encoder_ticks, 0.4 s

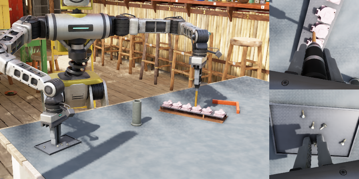R joints 73 36 -95 79 -101 73 2, 496 -200 15, 0 0 -100, 69 -72 0, 12. L joints 86 84 -88 95 -91 88 -125, 388 481 165, 0 1 -100, 70 -71 0, 30. Torso joints 395. Base. Camera 1734 -404 589, -88 37 -29, 38 92 2
2881,2458,962,2949,901,2875,2066,12,3021,3002,1048,3128,1013,3044,631,30,395,0,0,2048

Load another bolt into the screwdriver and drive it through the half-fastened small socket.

2892,2472,965,2970,905,2887,2071,15,3019,3003,1046,3129,1013,3041,631,0,395,0,0,2048
